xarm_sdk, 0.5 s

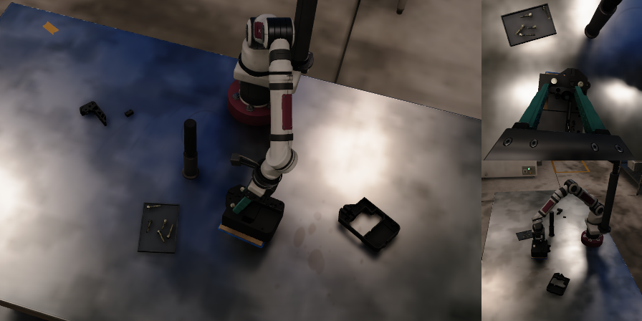R 408 75 97, -4 -34 -94, -99 12 0, 51. Camera 1371 277 1568, -59 -13 -80, -29 96 5
arm.set_servo_cartesian([408.5, 74.9, 97.0, 179.9, -20.2, -96.8])
arm.set_gripper_position(543)

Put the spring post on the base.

arm.set_servo_cartesian([408.5, 74.8, 91.3, 179.9, -20.2, -96.8])
arm.set_gripper_position(437)
